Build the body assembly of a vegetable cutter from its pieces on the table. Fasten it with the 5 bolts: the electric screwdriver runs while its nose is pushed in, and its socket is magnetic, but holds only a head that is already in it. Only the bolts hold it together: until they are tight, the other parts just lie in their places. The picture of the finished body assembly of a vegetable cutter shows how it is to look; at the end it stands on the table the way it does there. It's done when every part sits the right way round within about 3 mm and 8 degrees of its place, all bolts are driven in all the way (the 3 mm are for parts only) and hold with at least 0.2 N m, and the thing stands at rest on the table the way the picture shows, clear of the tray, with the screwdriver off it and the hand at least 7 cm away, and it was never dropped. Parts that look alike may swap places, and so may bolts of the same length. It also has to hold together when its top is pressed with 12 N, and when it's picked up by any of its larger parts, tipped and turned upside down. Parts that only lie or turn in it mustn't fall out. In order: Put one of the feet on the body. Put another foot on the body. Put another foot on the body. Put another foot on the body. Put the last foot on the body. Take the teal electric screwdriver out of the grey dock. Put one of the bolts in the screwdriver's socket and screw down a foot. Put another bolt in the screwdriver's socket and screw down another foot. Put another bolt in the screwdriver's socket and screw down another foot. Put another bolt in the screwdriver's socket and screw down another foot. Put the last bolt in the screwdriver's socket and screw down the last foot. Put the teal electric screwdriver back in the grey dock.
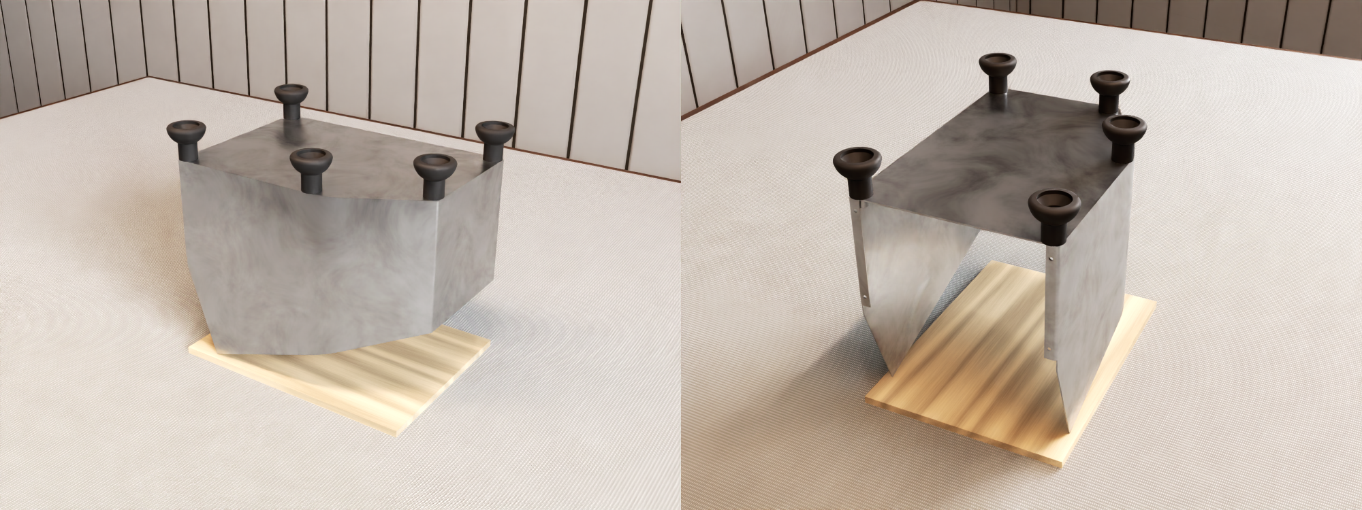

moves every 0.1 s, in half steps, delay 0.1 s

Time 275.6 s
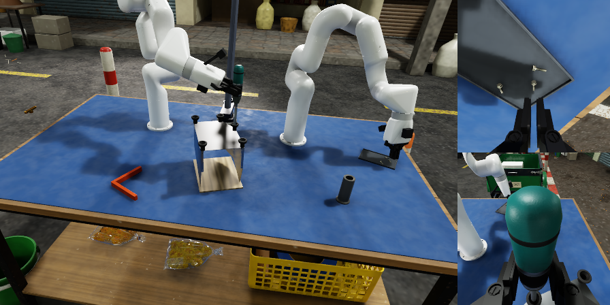C532 R508593501593534485484500401034e412536599 L678666519505598480597500523006e604539562

R498500500 L502506500
hold
hold
hold
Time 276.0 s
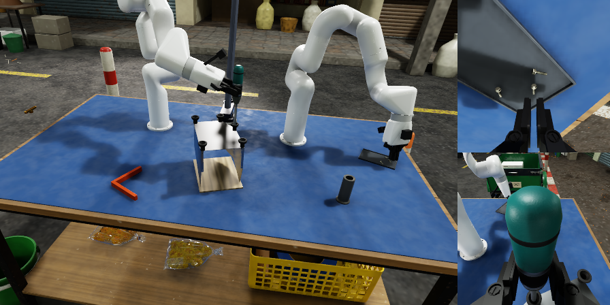C532 R507593501593534485484500401034e412536599 L678668519505598480597500523006e606540562

hold
hold
hold
hold
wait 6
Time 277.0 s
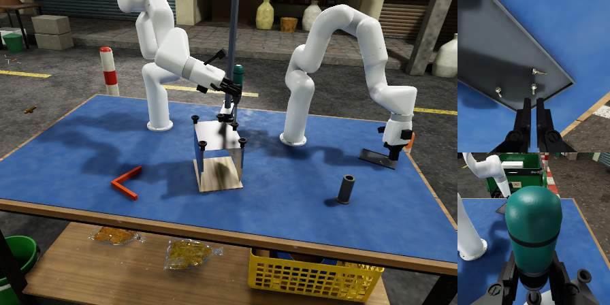C532 R507593501593534485484500401034e411536599 L678668519505598480597500523006e606540562

L500504500
R500500500 L500510502
R502502500 L498516502
R502504500 L500514500
